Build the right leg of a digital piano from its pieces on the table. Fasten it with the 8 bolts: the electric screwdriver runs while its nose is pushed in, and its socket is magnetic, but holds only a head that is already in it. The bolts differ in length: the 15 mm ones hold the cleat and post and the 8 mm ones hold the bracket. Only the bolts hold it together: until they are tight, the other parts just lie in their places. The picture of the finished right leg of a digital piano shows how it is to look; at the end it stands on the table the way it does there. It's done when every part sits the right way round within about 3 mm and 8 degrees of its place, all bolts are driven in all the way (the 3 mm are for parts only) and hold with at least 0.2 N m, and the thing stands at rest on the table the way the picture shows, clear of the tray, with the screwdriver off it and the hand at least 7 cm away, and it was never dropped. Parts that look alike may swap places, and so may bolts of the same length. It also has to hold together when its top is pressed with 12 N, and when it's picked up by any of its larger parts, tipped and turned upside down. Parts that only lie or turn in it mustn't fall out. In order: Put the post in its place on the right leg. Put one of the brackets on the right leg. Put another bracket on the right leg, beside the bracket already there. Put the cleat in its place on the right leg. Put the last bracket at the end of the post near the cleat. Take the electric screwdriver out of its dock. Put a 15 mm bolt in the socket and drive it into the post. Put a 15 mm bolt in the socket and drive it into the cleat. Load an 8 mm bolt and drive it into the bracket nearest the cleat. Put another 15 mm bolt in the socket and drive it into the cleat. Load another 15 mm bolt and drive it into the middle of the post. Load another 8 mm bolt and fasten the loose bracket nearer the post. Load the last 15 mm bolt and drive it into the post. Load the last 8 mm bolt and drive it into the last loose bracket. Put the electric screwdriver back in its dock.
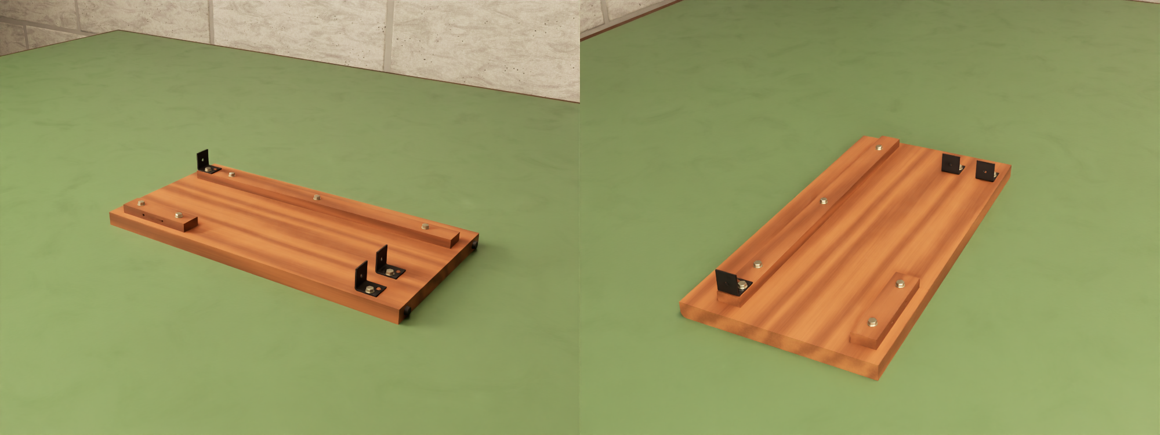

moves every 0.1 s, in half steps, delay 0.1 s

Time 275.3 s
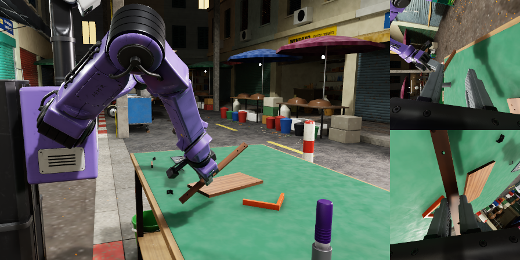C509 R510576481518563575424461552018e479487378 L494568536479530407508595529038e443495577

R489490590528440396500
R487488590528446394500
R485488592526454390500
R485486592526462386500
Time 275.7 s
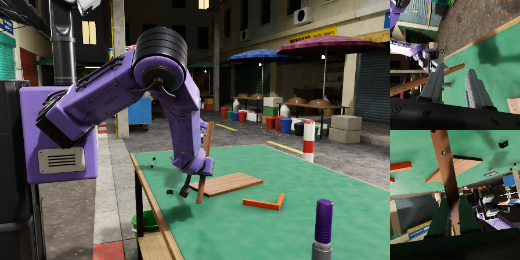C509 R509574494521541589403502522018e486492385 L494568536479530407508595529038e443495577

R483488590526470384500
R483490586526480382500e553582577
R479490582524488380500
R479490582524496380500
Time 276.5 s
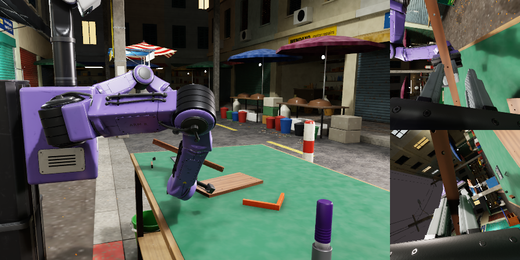C509 R502570524522480595483596524018e501520414 L494568536479530407508595529038e443495577

R493496538513512448500e501558534
R494496520508508472500
hold
hold
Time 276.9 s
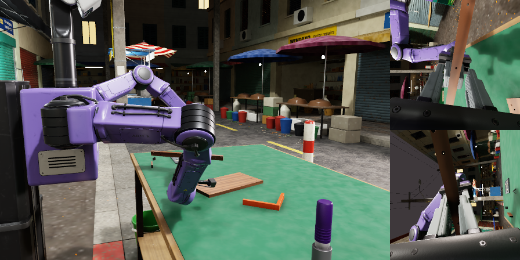C509 R501570528521469593507595530018e501527419 L494568536479530407508595529038e443495577

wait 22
L500500498
L498504494502500502500
L496508486
L492514474
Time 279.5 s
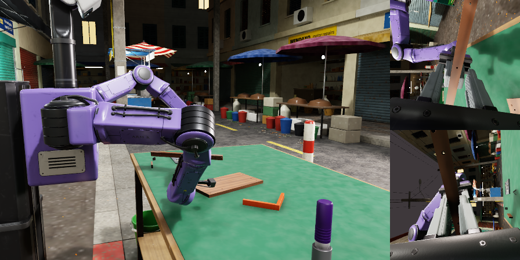C509 R501570529521469593507595530018e501528419 L494568536478530407508595529038e443495576

L489516466502502502500
L492516468
L494512474
hold
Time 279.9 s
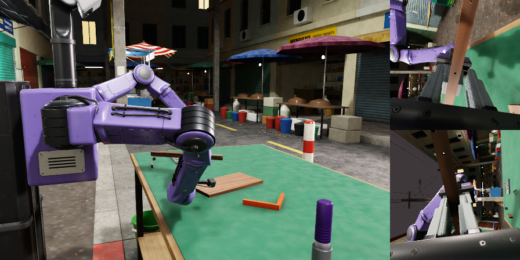C509 R501570528521469593507595530018e501528419 L492571531477531408507595530038e445495574

hold
hold
L500500500500500500462
hold
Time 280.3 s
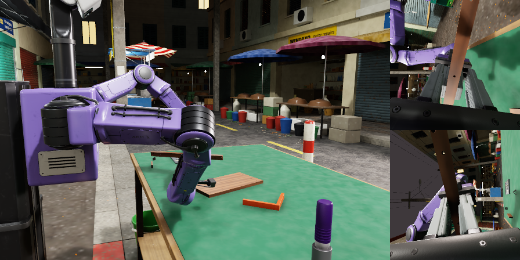C509 R501570529521469593507595530018e501528419 L492571529477531408507595530037e445495574

hold
R500498500
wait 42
R500498500500500500517
hold
hold
hold
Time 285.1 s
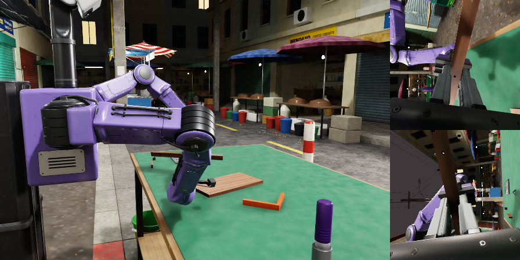C509 R501570529521469593507595530018e501528419 L492571529477530407507595529018e445495574

hold
hold
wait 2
R498502496
R496506488
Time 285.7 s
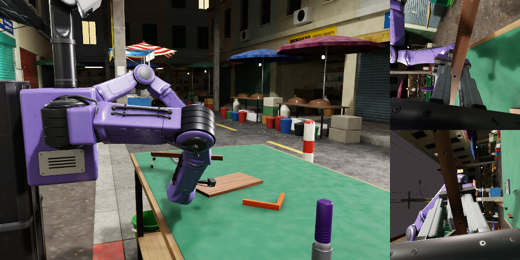C509 R501570529521469593507595530035e501528419 L492571529477531408507595530018e445495574

R492512476
R487516456 L502502504504498500500
R485518442 L508506510510498504500
R487516442 L524516528526494508500
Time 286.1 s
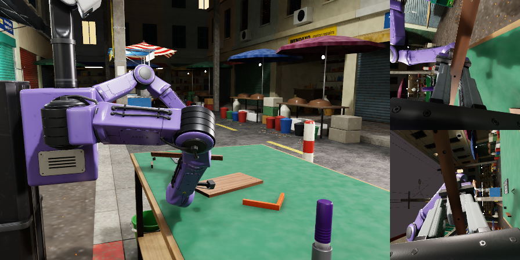C509 R500572524521469593507595530035e501529415 L492571530478531408507595531018e445494574

R489510456 L543528547544490513500
R496506474 L565548573566480519500
L579564593582472523500e539494427
L590574607592464521500
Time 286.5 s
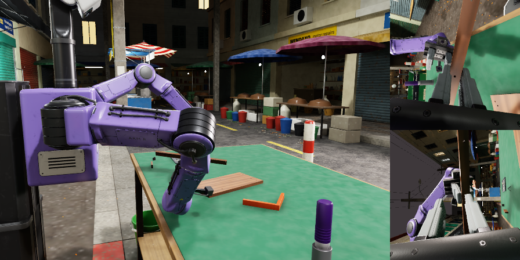C509 R498573517521469593507595530035e501529410 L499577538480552417496584554018e449493567

R500500500 L596574613596458517500
L596570617596454511500
L594566619596450507500
L590564615592448499500
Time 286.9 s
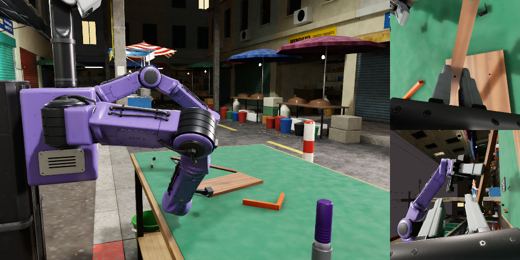C509 R498574517521469593507595530035e501529411 L514589557487586451472544585018e456497554

L584564605584450495500
L569564581568458491500
L551564557548470489500
L528554532528482492500
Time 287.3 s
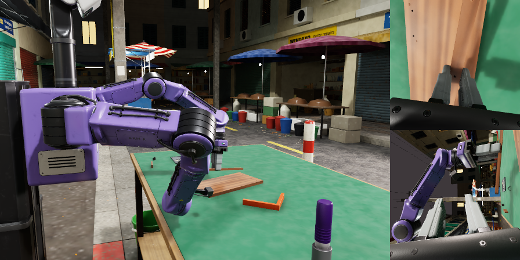C509 R498574517521469593507595530035e501529411 L527599573496600491448505585018e462508545

L510540516
L502522506
hold
hold
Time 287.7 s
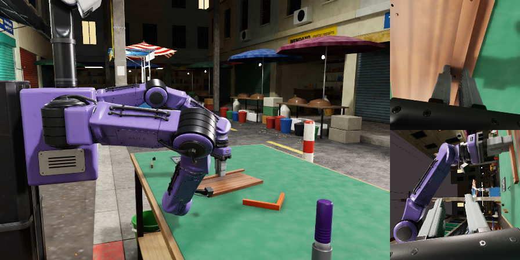C509 R498573517521469593507595530035e501529411 L529606576499600500444500583018e463511544

hold
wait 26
L500502500
L498506502502500500500
L498512504
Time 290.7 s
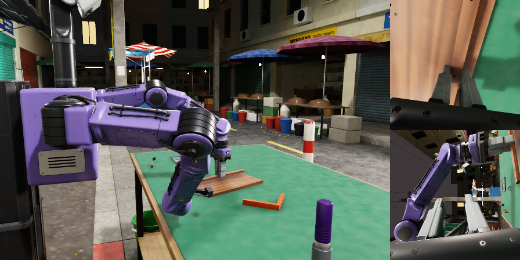C509 R498574517521469593507595530035e501529411 L529606576499600500444500583018e463512544

L498516504
L500518504
L500516504
hold
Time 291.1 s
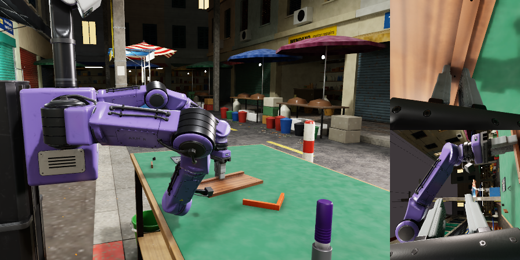C509 R498574517521469593507595530035e501529411 L529609577499600500444499583018e463514545

hold
hold
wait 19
L500504500
L500504498e502508490
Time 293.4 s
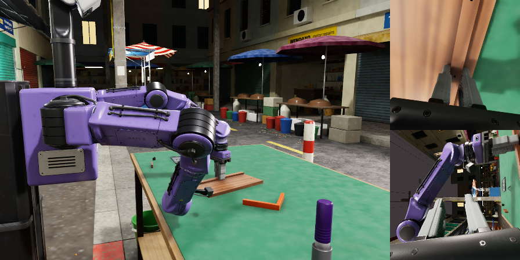C509 R498573517521469593507595530035e501529411 L529609577499600500444499583018e463514545

L500504496
L502504494
hold
L504504494
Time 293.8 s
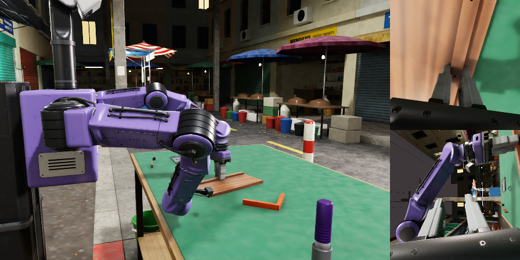C509 R498573517521469593507595530035e501529410 L529609577499600501444499583018e463515543

L502504494
hold
hold
L500502500
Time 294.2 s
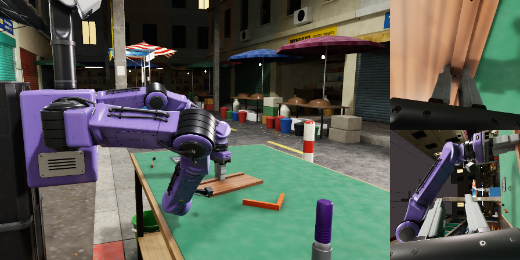C509 R498573517521469593507595530035e501529410 L529609576499600501444499583018e463515543

L498502502500500500500
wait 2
L500502502
L502502500
hold
L502502498
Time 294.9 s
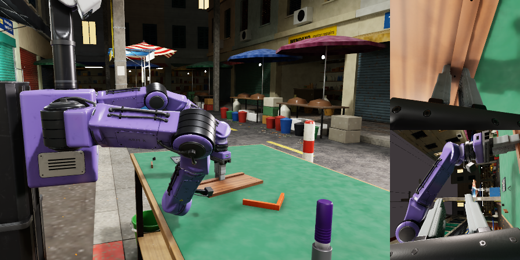C509 R498573517521469593507595530035e501529410 L529609576499600501444499583018e463515543

hold
L500504500
hold
hold
hold
hold
hold
hold
hold
hold
hold
hold
hold
hold
hold
hold
hold
hold
hold
hold
hold
hold
hold
L500504502
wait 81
L500504500500500500515
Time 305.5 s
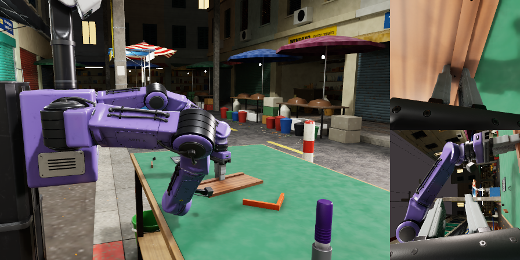C509 R498573517521469593507595530035e501529410 L529609576499600501444499583018e463515543

L500504500500500500508
hold
hold
L500496502
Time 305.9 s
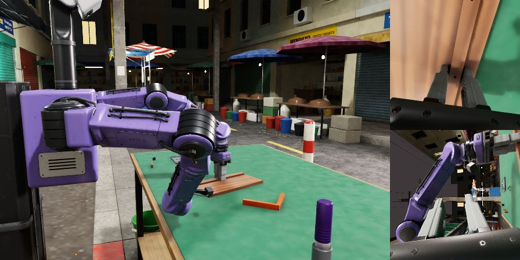C509 R498573517521469593507595530035e501529410 L529610576499600500444499583026e463515543

L502486502
L500470500502502500500
L496454496502506500500
L482446486500518500500
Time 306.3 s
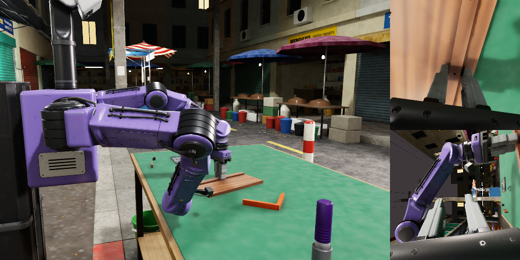C509 R498574517521469593507595530035e501529410 L529607576499600501444499583026e463514543

L462448473500538500500e478414486
L437458455500564502500e466396489
L413476437500588502500e454386495
L399488422498604502486
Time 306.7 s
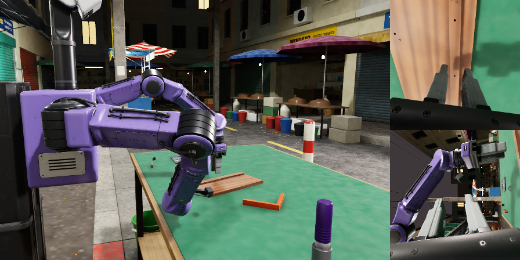C509 R498574517521469593507595530035e501529410 L521599570500600502471498596026e458496540

L391496412498612502500
L391500408498614502500
L391502408500616502500
L391504410500610502500
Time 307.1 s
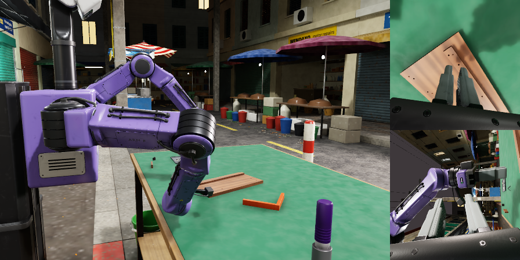C509 R498573517521469593507595530035e501529410 L504599556500600501534499594012e449481538

L395510414500600502500
L401518419498578502500
L411528429498554502500
L427530445498530502500
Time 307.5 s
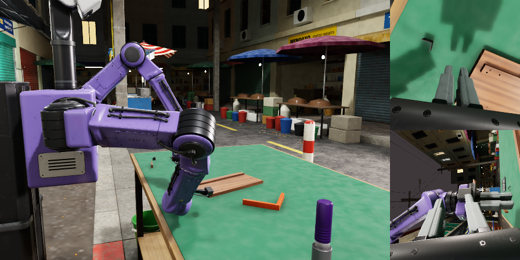C509 R498573517521469593507595530035e501529410 L489600544500600501572499569012e444475537

L447524463
L468516478500504500500
L484508488
hold
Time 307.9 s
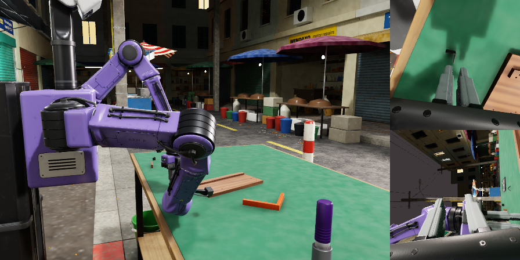C509 R498573517521469593507595530035e501529410 L481604538500600501578499562012e443474534

hold
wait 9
L498502500
L500508500
L500518500500502500500
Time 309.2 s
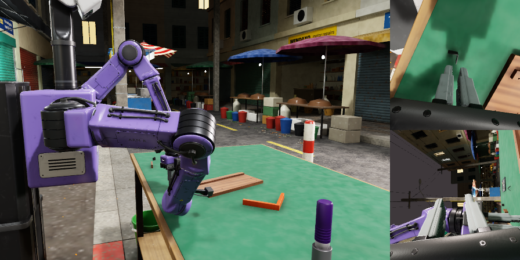C509 R498573517521469593507595530035e501529410 L480605537500600501578499562012e443474534

L500530500500502502500
L500540500500504502500
L498538500
L500530502
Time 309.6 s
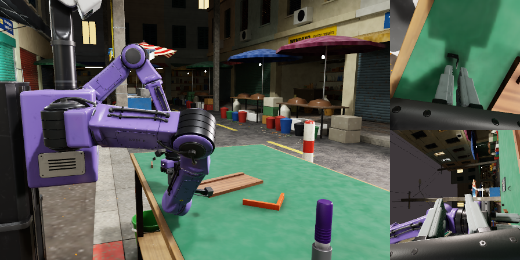C509 R498574517521469593507595530035e501529410 L480611537499600501579500561012e447478534

L500516502
L500508502
hold
hold
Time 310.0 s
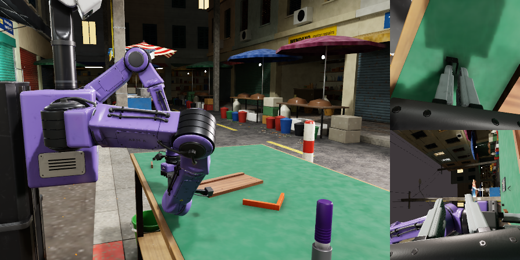C509 R498573517521469593507595530035e501529410 L480613537499600501580500561012e448480535

L500500500500500500488
hold
hold
hold
